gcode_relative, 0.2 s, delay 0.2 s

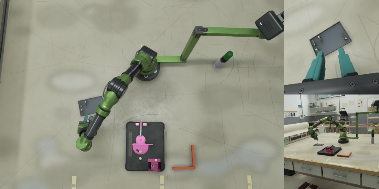R 319 -308 114, -61 -6 -79, 10 98 -15, 32. Camera 417 -34 1364, -18 1 -98, 0 100 1

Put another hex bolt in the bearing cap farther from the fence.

G91 G1 X-22.6 Y-24.3 Z-21.1 A0.4 B4.8 C6.4 S32.3
